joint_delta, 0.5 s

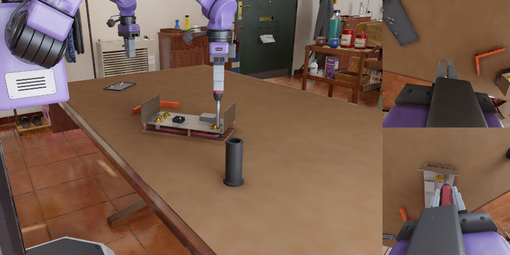R joints 150 4 0 97 13 -62 50, 523 -262 924, 0 0 -100, -54 -84 0, 28. L joints 162 22 -1 108 -8 -64 36, 469 331 944, 0 -1 -100, 20 -98 1, 9. Torso joints 662. Base. Camera -7 -1072 1155, 45 82 -35, 88 -48 -2

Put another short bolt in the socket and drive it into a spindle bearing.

R494501500503497513496472 L497499502496502498501501 B500500500
